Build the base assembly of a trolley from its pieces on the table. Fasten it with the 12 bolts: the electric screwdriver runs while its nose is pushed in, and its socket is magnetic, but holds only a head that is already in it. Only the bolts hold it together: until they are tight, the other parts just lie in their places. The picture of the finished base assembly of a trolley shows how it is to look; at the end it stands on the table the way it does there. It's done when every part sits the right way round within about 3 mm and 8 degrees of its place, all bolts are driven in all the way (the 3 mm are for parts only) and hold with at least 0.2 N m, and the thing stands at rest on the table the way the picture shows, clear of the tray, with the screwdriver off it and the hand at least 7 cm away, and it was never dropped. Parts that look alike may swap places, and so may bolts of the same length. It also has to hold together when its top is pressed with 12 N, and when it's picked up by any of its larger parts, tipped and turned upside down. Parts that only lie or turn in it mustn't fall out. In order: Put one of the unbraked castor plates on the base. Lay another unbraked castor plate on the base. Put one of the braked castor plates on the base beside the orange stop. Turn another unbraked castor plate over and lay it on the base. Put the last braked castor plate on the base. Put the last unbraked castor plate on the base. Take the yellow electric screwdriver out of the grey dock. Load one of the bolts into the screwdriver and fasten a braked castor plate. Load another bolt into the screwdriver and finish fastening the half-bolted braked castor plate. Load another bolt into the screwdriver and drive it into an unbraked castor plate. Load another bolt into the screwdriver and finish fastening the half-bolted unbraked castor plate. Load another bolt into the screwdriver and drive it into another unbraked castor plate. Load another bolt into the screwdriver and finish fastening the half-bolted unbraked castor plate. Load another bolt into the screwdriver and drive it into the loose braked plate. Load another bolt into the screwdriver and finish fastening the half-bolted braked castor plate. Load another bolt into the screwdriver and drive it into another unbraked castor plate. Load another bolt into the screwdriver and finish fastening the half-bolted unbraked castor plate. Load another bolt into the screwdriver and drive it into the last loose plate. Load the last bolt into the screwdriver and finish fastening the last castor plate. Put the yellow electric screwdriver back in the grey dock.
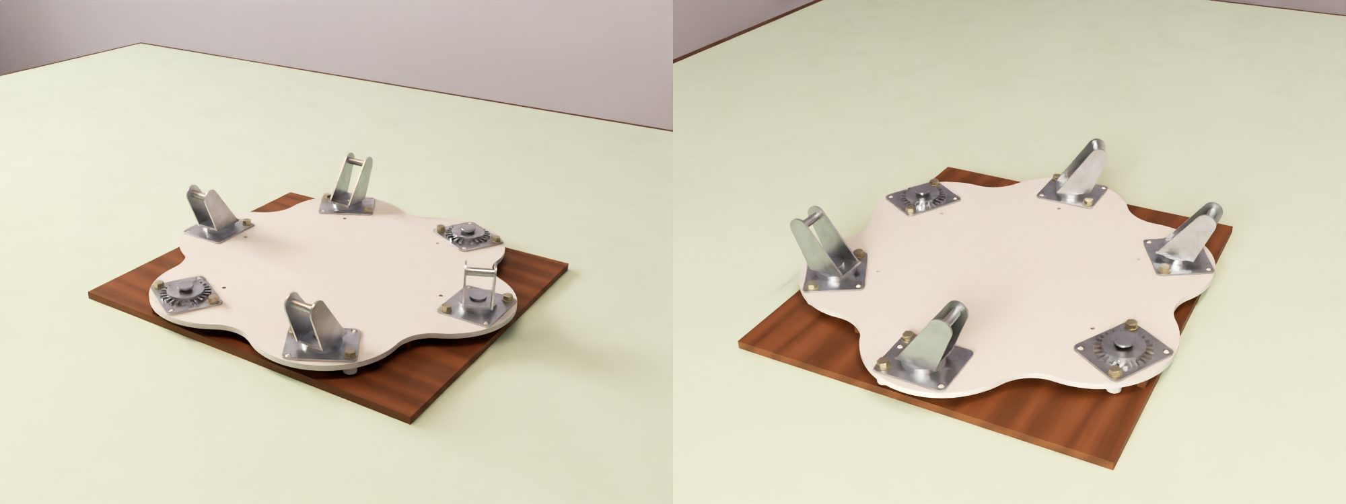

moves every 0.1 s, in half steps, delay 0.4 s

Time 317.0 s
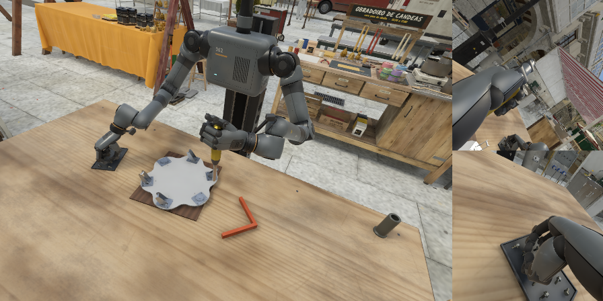C539 R395670424505599485415497447000t518540607i525553608m506544567r487542560e439631531 L493587390420485558557511581000t569406579i525452580m506456576r487459573e599625449

Rm500500501
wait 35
R502486501 L495496511498502499500
R502468501498498499500 L484496524498508499500
R512456502495490490500 L471494539501514498500
R526452504491478476500 L461490553501518498500
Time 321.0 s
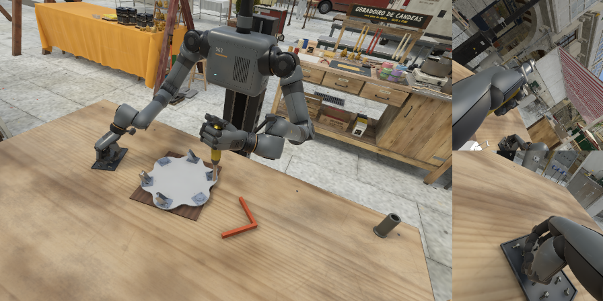C539 R395670424505599485415497447000t518540607i525553609m506544569r487541561e439631531 L494587390420485558557511581000t569406579i525452580m506456576r487459573e599625449

R538460505489468467500 L453488565498522499500
R545472503488462463500 L446488575498526499500i500501495
R548484502489460459500 L443490579498526499500
R548490502493462456500 L443490577498526499500
R550492501493464454500t500503499 L444488575499526498500
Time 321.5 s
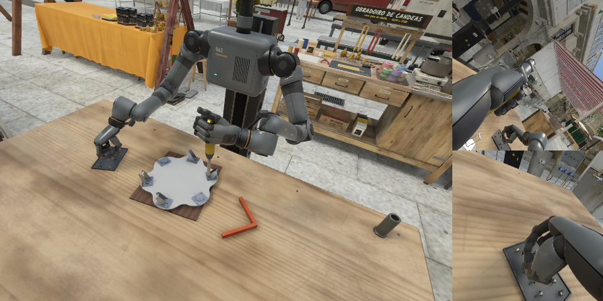C539 R399660424519596481422503438000t518540607i525553608m506544569r487541561e436630535 L487585400427485567566511574000t569406579i525452580m506456576r487459573e596625447

R554492500496464453500 L443488577499526498500
R559492499501466450500 L443490577498526499500
R561492498503470449500i500496498 L445490577500526500500
R563494498504474447500 L450492568500524500500
R567496500506476445500 L457492560498520499500
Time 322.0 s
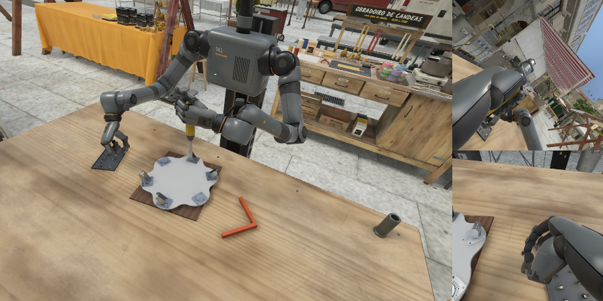C539 R413656425556582487450521416000t518540607i525553608m506544569r487541561e433628534 L473583420445485582581511557000t569406579i525453580m506456576r487459573e588626443

R569496500510480447500 L470492543498514499500e473490486
R571494499512482445500 L482494530498508499500
R569494500514484448500 L491498516498504499500
R568492502512486454500
R561490504510488461500
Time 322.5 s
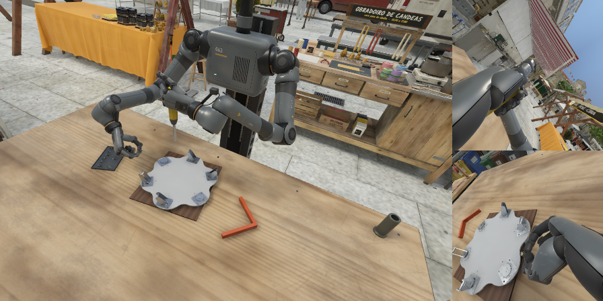C539 R431654426589546508489537408000t517540607i524553609m506544569r487541561e433627524 L459581440465485593592511536000t569406579i525453579m506456576r487459573e575625439

R553488506508492473500
R544484507505494483500
R539482508503496490500
R535482509
R529482509
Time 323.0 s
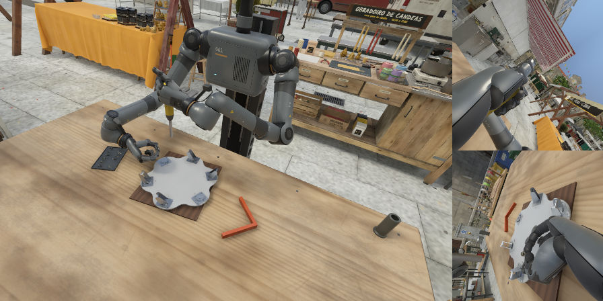C539 R450650427597500524522545413000t517540607i524553609m506544569r487541561e439628516 L456580444470485594594511532000t569406579i525453579m506456576r487459573e572624438

R517488505
R508496502
R502498501501500498500t502503499 L500498500498500499500
hold
hold
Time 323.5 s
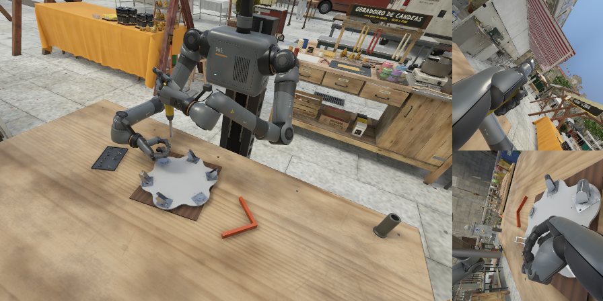C539 R460645429596491527528545415000t517540607i524553609m506544569r487541561e444632519 L457580444469485594594511532000t569406579i525453579m506456576r487459573e572624438

hold
hold
hold
hold
hold
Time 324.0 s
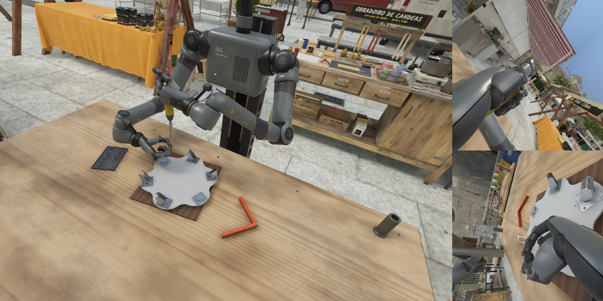C539 R461645429596490527528545416000t517540607i524553609m506544569r487541561e444632520 L457580444469485594594511532000t569406579i525453579m506456576r487459573e572624438

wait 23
Li500501495
hold
hold
hold
hold
hold
hold
hold
hold
Re483494507
Re460484515
Re447476517
Re445470515
Re447466511
Re451466508
hold
hold
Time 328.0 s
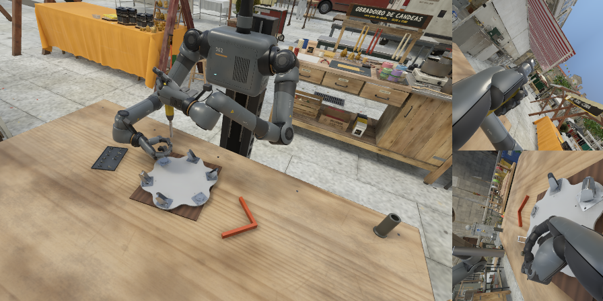C539 R461644429596490527529545416000t518540607i524553609m506544569r487541561e437629522 L457580444469485594594511532000t569406579i525453579m506457576r487459572e572624438

hold
hold
hold
hold
hold
hold
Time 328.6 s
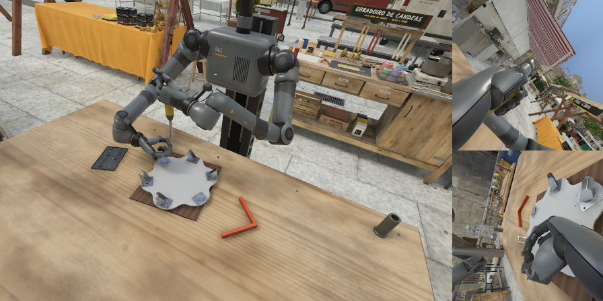C539 R461644429596490527528545416000t518540607i524553609m506544569r487541561e428623524 L457580444469485594594511532000t569406579i525453579m506457576r487459572e572624438

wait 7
R500496500
R502492501499500502500
R501488502
R503486503
R504486501498500501500
R504488501
R502488501
R501486502
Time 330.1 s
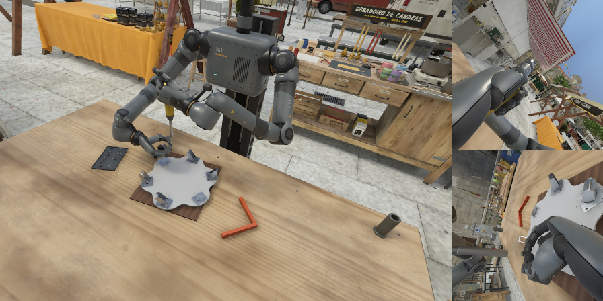C539 R461643429596491527528545415000t518540607i524553609m506544569r487541561e427623524 L457580444469485594594511532000t569406579i525453579m506457576r487459572e572624438

R503486503498500501500
R504488501e493494504
R502490501
hold
hold
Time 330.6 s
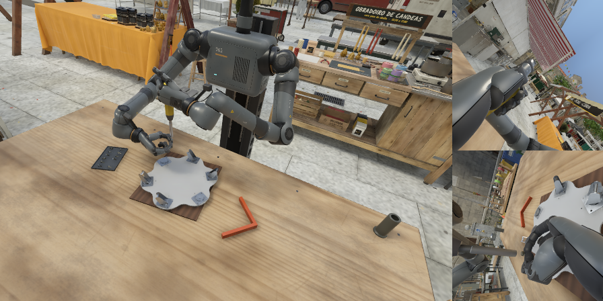C539 R462639430596493527528544415000t518540607i524553609m506544569r487541561e426622526 L456580444469485594594511532000t569406579i525453579m506457576r487459572e572624438

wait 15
R502498501
R501496502501500498500
R501494502
hold
R500496500
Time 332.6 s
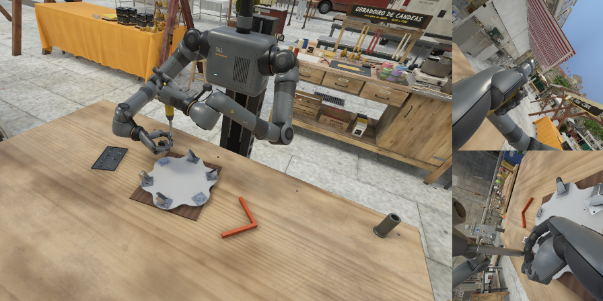C539 R462638430596493527527544415000t518540607i524553609m506544569r487541561e425621526 L457580444469485594594511532000t569406579i525453579m506457576r487459572e572624438

hold
R498496499
hold
R498498501
R496498501
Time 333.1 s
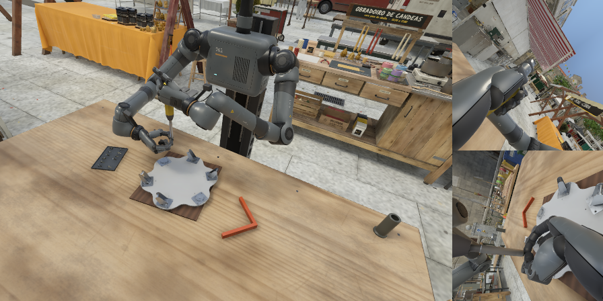C539 R462637430596492527528544415000t518540607i524553609m506544569r487541561e425621526 L457580444469485594594511532000t569406579i525453579m506457576r487459572e572624438

R496498501
R498498501
R498498499 Lr500500495
R500498500
R504498499
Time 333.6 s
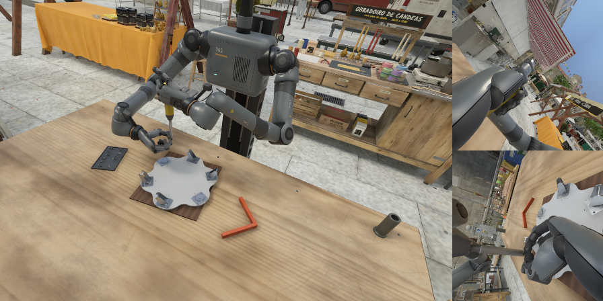C539 R461636430596492527528544415000t518540607i524553609m506544569r487541561e425621526 L457580444470485594594511532000t569406579i525453579m506456576r487459573e572624438

R506498500
R506498500 Li500501495
R506498500 Lm500500494
hold
R501498502
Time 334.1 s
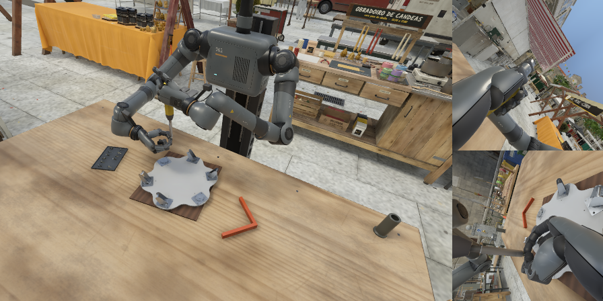C539 R462636430596492527528544415000t518540607i524553609m506544569r487541561e425621526 L456580444470485594594512532000t569406579i525453579m506457576r487460572e572624438

R499498502
R498498501
R498498501498504499500
R498498501498512499500
R499498504500518500500
R499496504500520500500
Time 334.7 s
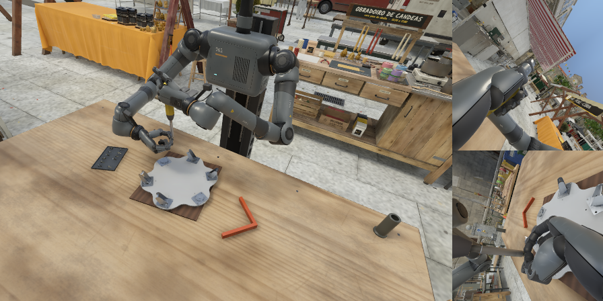C539 R462636430596492527528544415000t518540607i524553609m506544569r487541561e425621526 L457580444469485594594511532000t569406579i525454579m506457575r487460572e572624438

R499496502500520500500
R501498502500520500500 Li500501495
R501500502502520501500
R501498502500520500500
R501498504500522500500
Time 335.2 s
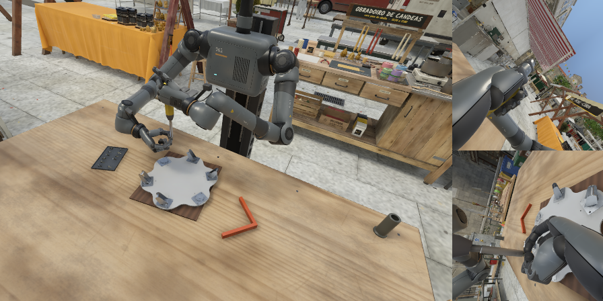C539 R462636430598492516518544412000t518540607i525553609m506544569r487541561e426623533 L456580444470485594594511532000t569406579i525454579m506457575r487460572e572624438

R501498504500522500500
R501498502500520500500
R501498502501520498500
R501498502500520500500
R501498502500520500500
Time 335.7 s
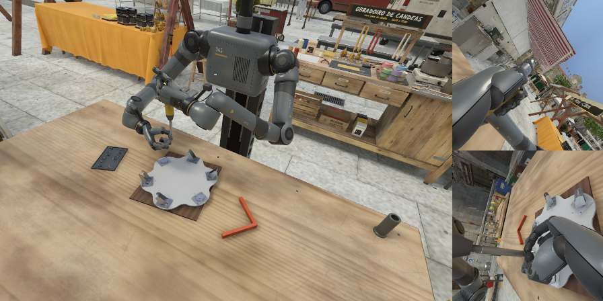C539 R462636429600492496500544410000t517541607i525553609m506544569r487541561e428624543 L456580444470485594594511532000t569406579i525454578m506457575r487460572e572624438

R501500502500520500500
R501500502500520500500
R501500502500522500500
R501500502500522500500
R501500502502520501500
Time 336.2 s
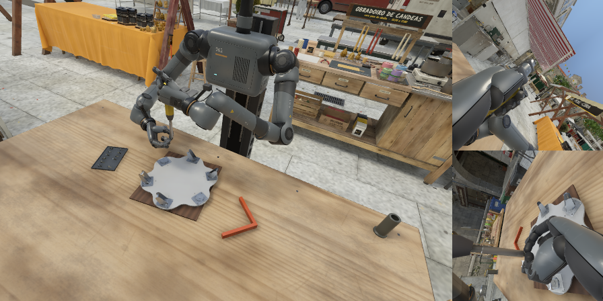C539 R462636429597492475481544412000t517541607i525553609m506544569r487541561e432625554 L456580444470485594594511532000t569406579i525454578m506457575r487460572e572624438

R501500502502520501500e503492524
R502498501500520500500
R503500503501520498500
R503498503501520498500
R503498503500520500500
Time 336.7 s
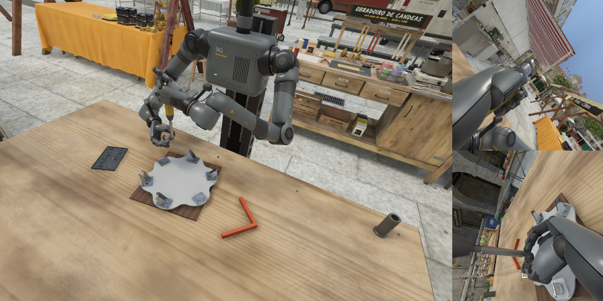C539 R462636429591492458466545417000t517541607i525553609m506544569r487541561e434624560 L457580444470485594594511532000t569406579i525454578m506457575r487460572e572624438

R504498501498522499500
R502498501498522499500
R502498501500520500500
R501498502500520500500
R501498502500518500500
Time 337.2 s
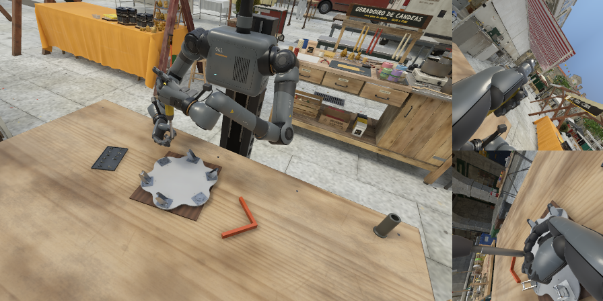C539 R462636429581492442451546426000t517541607i525553609m506544569r487541561e442626566 L456580444470485594594511532000t569406579i525454578m506457575r487460572e572624438

R502498501500510500500
Li500501495
R500498500
hold
R500500500
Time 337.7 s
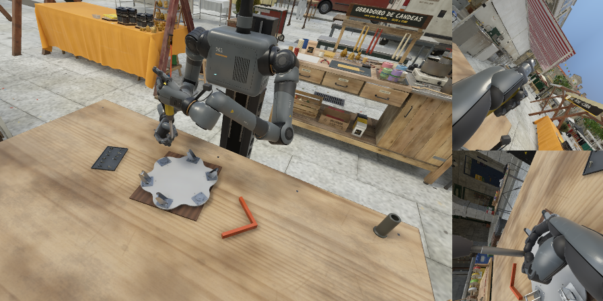C539 R462636429569492428438546436000t517541607i525553609m506544569r487541561e464634567 L457580444470485594594511532000t569406579i525455578m506457575r487460572e572624438

R502504501t503503498
R502506501i500495497m500500499
R499510502
R499510502i500496497
R502510501
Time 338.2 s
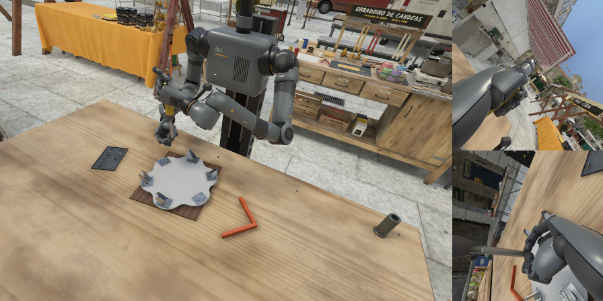C539 R462636429568492427437545437000t517541607i524553609m506544569r487541561e466634567 L456580444470485594594511532000t569406579i525455578m506457575r487460572e572624438

R502508501m500500501
Rt501503499
R500502500i500496498
hold
hold
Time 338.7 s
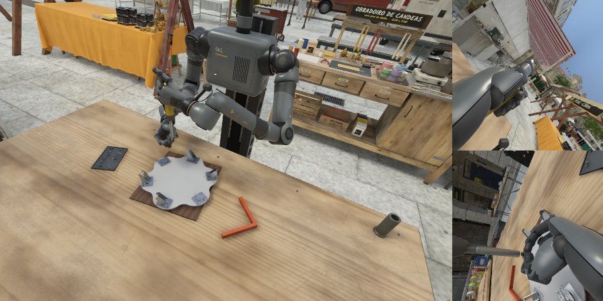C539 R462639429568492427437545437000t518540607i524553609m506544568r487541561e465634567 L456580444469485594594511532000t569406579i525455578m506457575r487460572e572624438

hold
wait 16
R502496501502500501500
R504492499506500500500
R504490499507500498500
hold
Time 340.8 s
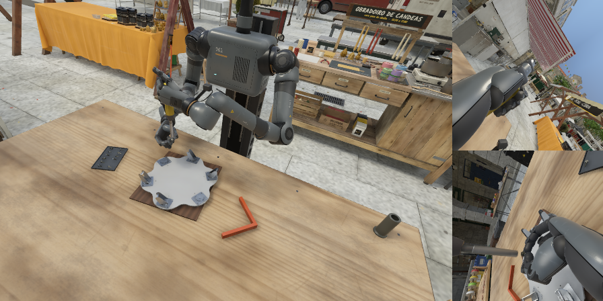C539 R462639429568492427437545437000t518540607i524553609m506544569r487541561e465634567 L457580444469485594594511532000t569406579i525455578m506457575r487460572e572624438

hold
R500500500
hold
hold
hold
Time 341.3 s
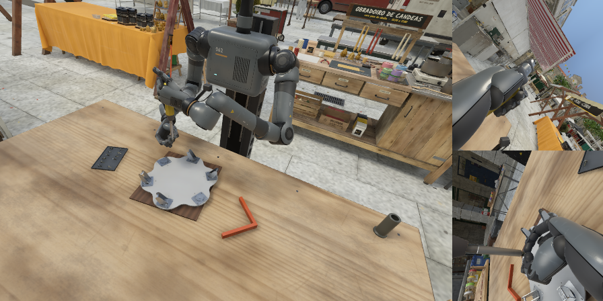C539 R463638428568494427438548439000t518540607i524553609m506544569r487541561e468634566 L457580444469485594594511532000t569406579i525455578m506457575r487460572e572624438

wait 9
R500498500
R500496500
R500494500
R500494500
hold
R501496502
hold
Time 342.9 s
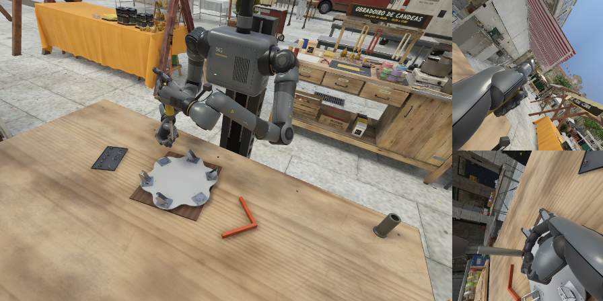C539 R462637428568494427438548439000t518540607i524553609m506544569r487541561e468635566 L457580444469485594594511532000t569406579i525455578m506457575r487460572e572624438

R499498504
R499498504
R499498504
R499498504
R499498504
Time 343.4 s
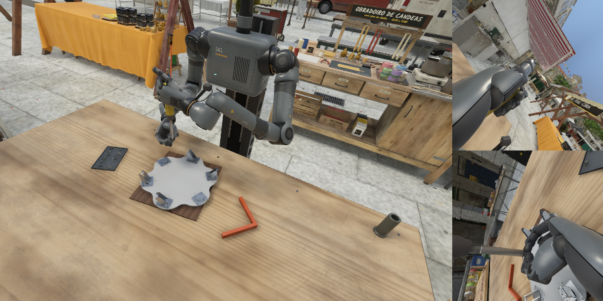C539 R462636429568494427438548439000t518540607i524553609m506544569r487541561e468634567 L457580444469485594594511532000t569406579i525455578m506457575r487460572e572624438

hold
R501498498
R501498496
R501498496
R501498496 Lr500499495
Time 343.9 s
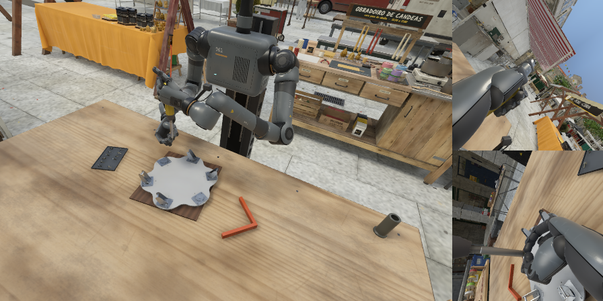C539 R462636429568494427438548439000t518540607i524553609m506544569r487541561e468634567 L457580444469485594594511532000t569406579i525455578m506457575r487460572e572624438

R502498494
R502498499
R501498502 Lr500499495
R501498504
R499498504
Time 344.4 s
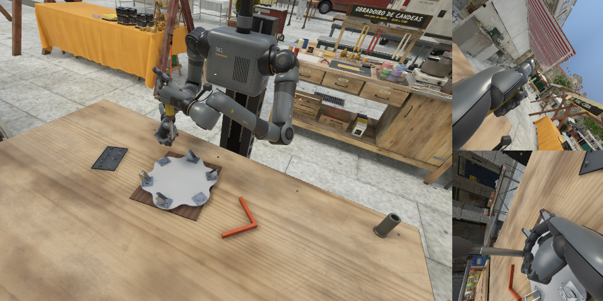C539 R462636428568494427438548439000t518540607i524553609m506544569r487541561e468635566 L457580444469486594594511532000t569406579i525455578m506458575r487461571e572624438

R498498501500494500500
R498498499499486502500t501503498
R498498499499482502500
R498498499500480500500
R498498499500478500500
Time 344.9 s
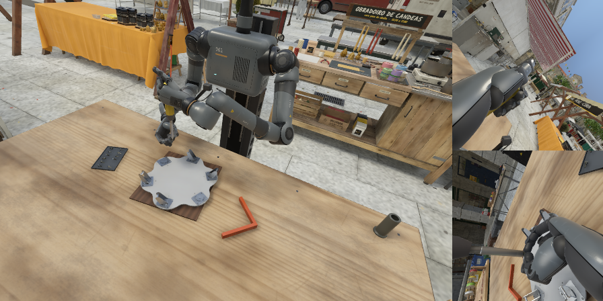C539 R462636429568494427438548438000t518540607i524553609m506544569r487541561e468634566 L457580444469485594594511532000t569406579i525455578m506458575r487461571e572624438

R498498499500478500500
R498500499500480500500
R498500499500480500500
R498500499500480500500
R498498499499480502500
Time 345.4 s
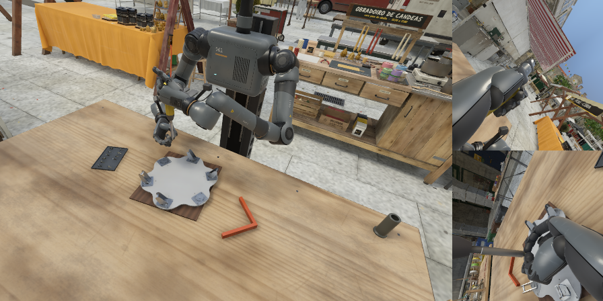C539 R462636429580494441450548428000t517540607i524553609m506544569r487541561e448630566 L457580444469485594594511532000t569406579i525455578m506458575r487461571e572624438

R498498499499480502500
R500498500500478500500
R500500500500478500500
R498500499500480500500
R498500499500480500500
